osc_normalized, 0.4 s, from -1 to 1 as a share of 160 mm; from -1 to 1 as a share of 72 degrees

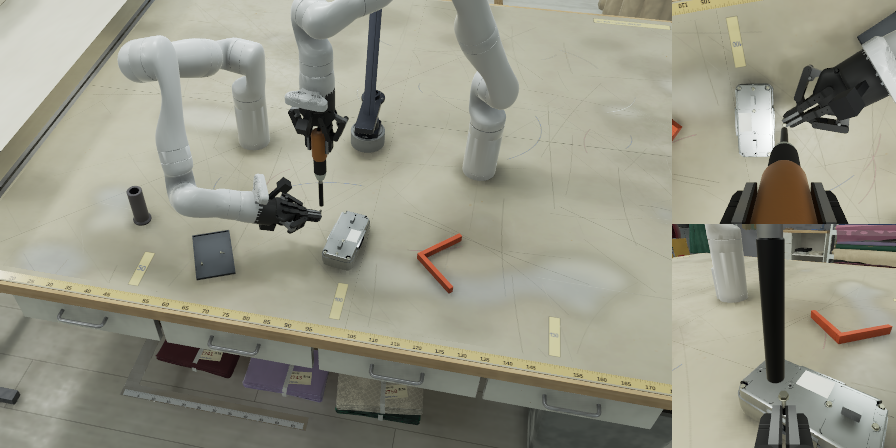R 427 -66 102, -39 84 -39, 91 42 0, 2. L 409 -43 324, 2 1 -100, -15 -99 -1, 36. Camera 1592 259 1328, -68 -15 -72, -21 98 -1

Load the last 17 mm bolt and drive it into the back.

[0.000, 0.000, 0.006, 0.000, 0.000, 0.000, 1.00, 0.032, -0.009, -0.054, 0.000, 0.000, 0.000, 0.99]
